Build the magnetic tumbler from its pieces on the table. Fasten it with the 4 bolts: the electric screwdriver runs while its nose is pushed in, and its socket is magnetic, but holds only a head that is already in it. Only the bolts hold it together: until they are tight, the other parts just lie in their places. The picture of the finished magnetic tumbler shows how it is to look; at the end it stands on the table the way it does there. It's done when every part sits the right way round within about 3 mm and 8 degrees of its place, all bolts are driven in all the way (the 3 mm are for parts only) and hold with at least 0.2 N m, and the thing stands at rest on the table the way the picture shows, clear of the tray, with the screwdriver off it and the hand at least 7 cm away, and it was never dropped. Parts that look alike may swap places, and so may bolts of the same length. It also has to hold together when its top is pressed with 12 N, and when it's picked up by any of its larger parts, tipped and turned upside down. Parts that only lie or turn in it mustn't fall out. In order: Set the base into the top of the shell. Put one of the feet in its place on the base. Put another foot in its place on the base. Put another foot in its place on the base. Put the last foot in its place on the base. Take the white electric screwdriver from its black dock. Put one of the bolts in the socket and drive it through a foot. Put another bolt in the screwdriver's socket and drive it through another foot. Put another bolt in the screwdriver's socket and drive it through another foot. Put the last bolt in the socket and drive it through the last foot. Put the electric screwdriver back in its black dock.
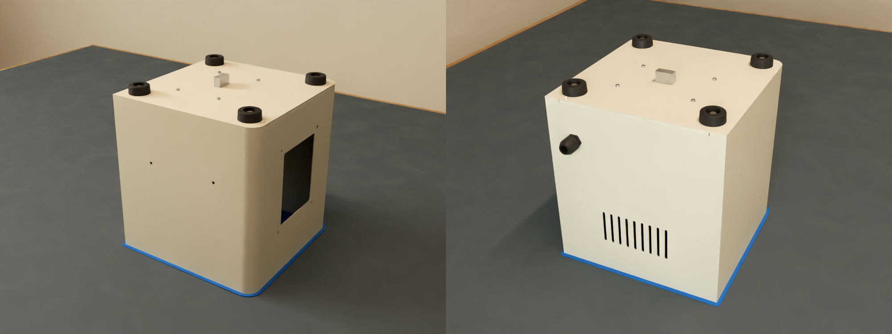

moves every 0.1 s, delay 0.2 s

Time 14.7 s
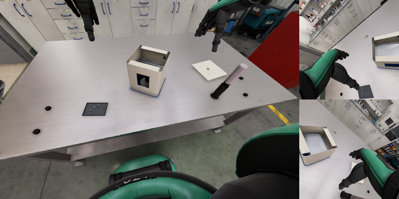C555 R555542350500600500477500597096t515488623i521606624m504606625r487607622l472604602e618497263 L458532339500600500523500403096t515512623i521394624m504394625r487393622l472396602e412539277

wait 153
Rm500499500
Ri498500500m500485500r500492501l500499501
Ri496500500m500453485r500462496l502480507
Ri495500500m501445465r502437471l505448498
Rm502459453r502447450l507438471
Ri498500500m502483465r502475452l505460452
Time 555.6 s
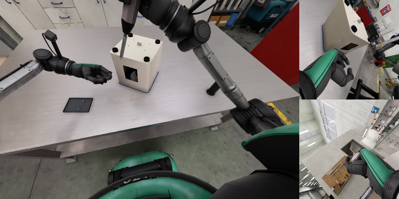C557 R482495323415471456465468588000t536565602i520536571m505535571r491530569l479528567e594566289 L459571319584518449459460418004t517467607i518439608m506457574r490460566l478461559e388554243

R476483537498503489500 L485466506498472506500
R464498533498502489500e484456525 L485468513498472505500
R459509526499502489500 L485470519498473505500
R458520519499503489500l499513478 L486476522498474505500
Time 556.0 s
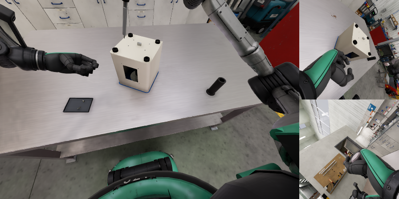C557 R471490337411482458462475589000t536565602i520536571m506535571r491530568l479528567e591545301 L453557324596525487499455411004t517467607i518439608m506457574r490460566l478461559e379543228

R461524514499503490500 L488482523498475505500
R470525509499502492500 L490489522498479504500e499488503
R479523505499501493500 L492495519499484503500
R488517503500501495500 L495500513499490502500
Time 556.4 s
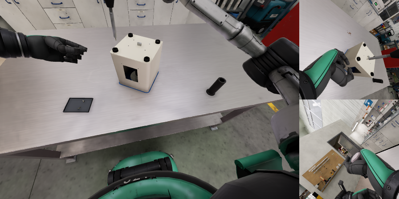C557 R457499341409491460462481590000t536565602i520536571m506535571r491530568l480528567e583537306 L448551334594531515529454416004t517467607i518439608m506457574r490460566l478461559e378536227

R495509501 L498502505499495501500
R498505499500501498500 L499502501500498501500
Rl498512479 L500502500
R500500499 L500501500
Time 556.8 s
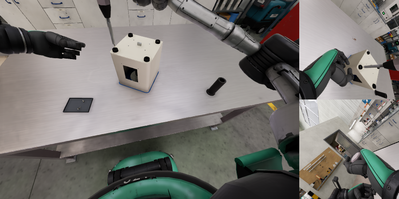C557 R453505342408494461462483591000t536565602i520536571m506535571r491530568l480528567e581535307 L446552337591533524538454420004t517467607i518439608m506457574r490460566l478461559e378536228

Rt497508495
hold
Rr499509478
hold
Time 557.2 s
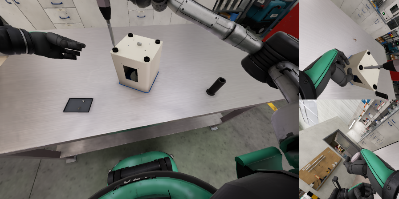C557 R453505342408495461463483591000t536565602i520536571m506535571r491530568l479528567e582535307 L446552338591533524538454420004t517467607i518439608m506457574r490460566l478461559e378536228

hold
hold
hold
Rm499507484
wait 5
Ri500506482
hold
hold
hold
hold
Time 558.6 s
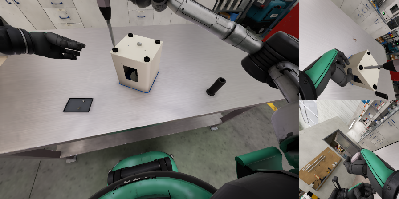C557 R453505342408495461463483591000t536565602i520536571m505535571r491530568l479528567e582535307 L446552338591533524538454420004t517467607i518439608m506457574r490460566l478461559e378536228

Ri501506482
hold
hold
Rt498508495r498509478
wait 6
Rm500507484r499509478
hold
hold
hold
hold
hold
R500499500
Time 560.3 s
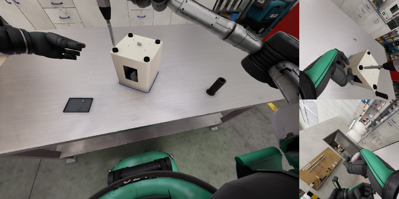C557 R453505342408495461463483591000t536565602i520536571m506535571r491530568l479528567e582535307 L446552338591533524538454420004t517467607i518439608m506457574r490460566l478461559e378536228

R499499501
R499500501
hold
R500499500
hold
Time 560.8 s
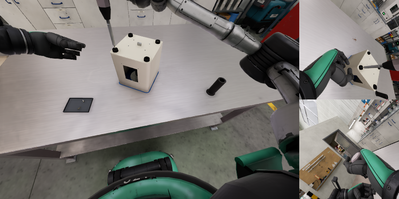C557 R453506343408495461463483591000t536565602i520536571m506535571r491530568l479528567e581535307 L446552338591533524538454420004t517467607i518439608m506457574r490460566l478461559e378536228

hold
hold
hold
Ri501506482
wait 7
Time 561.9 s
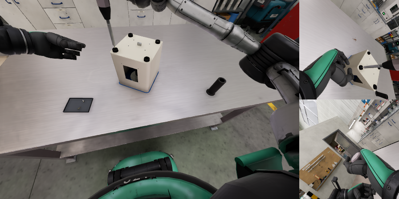C557 R453505343408495461463483591000t536565602i520536571m506535571r491530568l479528567e581535307 L446552338591533524538454420004t517467607i518439608m506457574r490460566l478461559e378536228

hold
hold
hold
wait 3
Rr498509478
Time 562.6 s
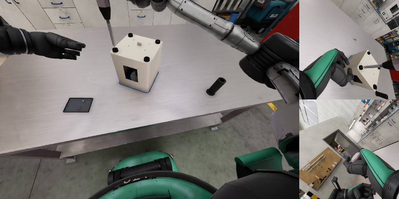C557 R453505343408495461463483591000t536565602i520536571m506535571r491530568l479528567e581535307 L446552338591533524538454420004t517467607i518439608m506457574r490460566l478461559e378536228

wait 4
R500499499
R500500499l498513480
hold
R500501499
R500501499r499509478
R500501499
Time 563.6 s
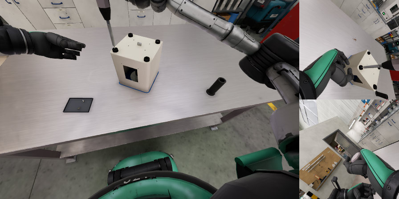C557 R453506343408495461463483591000t536565602i520536571m506535571r491530568l479528567e581536307 L446552338591533524538454420004t517467607i518439608m506457574r490460566l478461559e378536228

hold
R500500499
Rm499507484
R500501500
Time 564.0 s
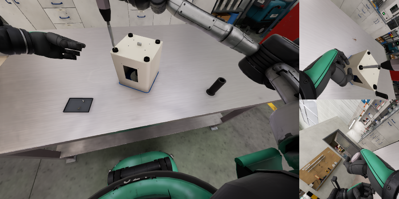C557 R453507343408495461463483591000t536565602i520536571m506535571r491530568l479528567e581536307 L446552338591533524538454420004t517467607i518439608m506457574r490460566l478461559e378536228

hold
hold
R501500499
hold
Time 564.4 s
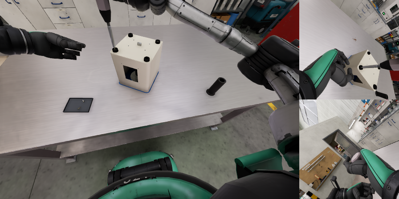C557 R453507343408495461463483591000t536565602i520536571m505535571r491530568l479528567e581537307 L446552338591533524538454420004t517467607i518439608m506457574r490460566l478461559e378536228

R500500500
R500500500l498512479
hold
hold
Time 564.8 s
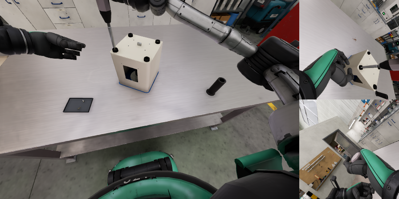C557 R453508343408495461462483591000t536565602i520536571m505535571r491530568l479528567e581537307 L446552338591533524538454420004t517467607i518439608m506457574r490460566l478461559e378536228

R500498499
hold
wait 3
Rt497507496
Rm500507484
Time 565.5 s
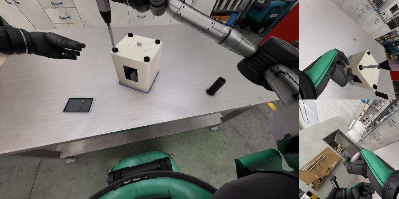C557 R453508343408495461463483591000t536565602i520536571m506535571r491530568l479528567e581537307 L446552338591533524538454420004t517467607i518439608m506457574r490460566l478461559e378536228

hold
hold
hold
hold
Rr498509478
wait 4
Rt498508495
hold
hold
hold
Rr499509478
hold
hold
hold
R501498500
R501497500l499513479
R501497500
hold
hold
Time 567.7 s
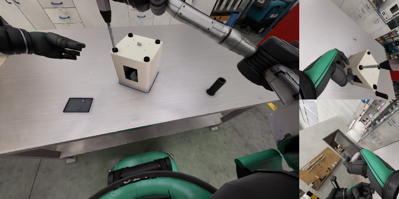C557 R453507343408495461462483591000t536565602i520536571m506535571r491530568l480528567e581537307 L446552338591533524538454420004t517467607i518439608m506457574r490460566l478461559e378536228

hold
R501500499l498512479
hold
R500500500
R500501500m499507484
R500499499
